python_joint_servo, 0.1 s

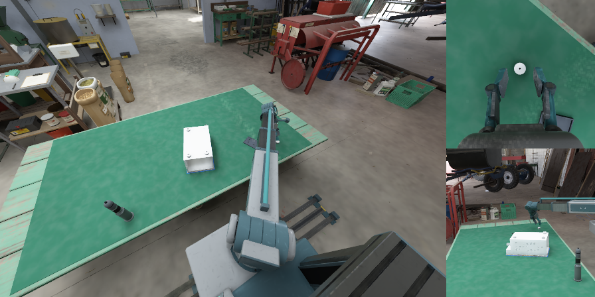R joints 42 86 134 132 -29 -91 98, 500 -558 64, -38 -31 -87, -64 76 1, 44. Torso joints 580. Base. Head -28 50. Camera 23 133 806, 57 -31 -76, -47 -88 0
arm.servo_j([0.738, 1.505, 0.134, 0.132, -0.508, -1.585, 1.714])
arm.gripper.move(0.044)
torso.move(0.580)
base.move(0.000, 0.000, 0.000)
head.move(-0.493, 0.865)

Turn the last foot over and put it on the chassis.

arm.servo_j([0.741, 1.497, 0.135, 0.133, -0.517, -1.574, 1.720])
